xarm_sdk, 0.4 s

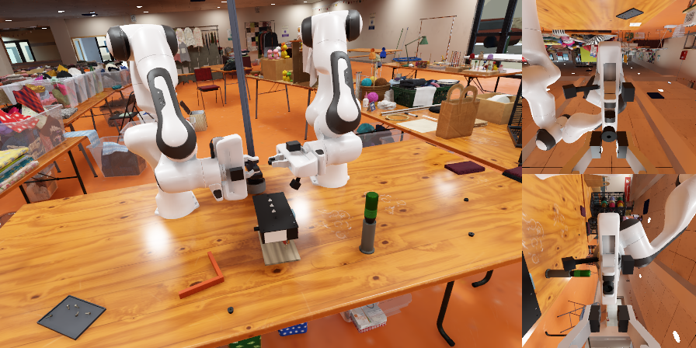R 401 -67 301, 0 100 0, 1 0 100, 18. L 399 -6 300, 0 -100 0, 100 0 -1, 15. Camera 1190 -217 651, -88 19 -43, 24 97 -7
right.set_servo_cartesian([400.5, -67.2, 301.0, 90.1, -0.3, 179.9])
right.set_gripper_position(189)
left.set_servo_cartesian([398.9, -6.0, 300.0, -126.1, 89.6, 144.0])
left.set_gripper_position(164)

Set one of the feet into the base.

right.set_servo_cartesian([399.6, -54.1, 300.5, 90.1, -0.3, 179.9])
left.set_servo_cartesian([398.8, -6.0, 300.1, -123.6, 89.6, 146.5])
left.set_gripper_position(118)
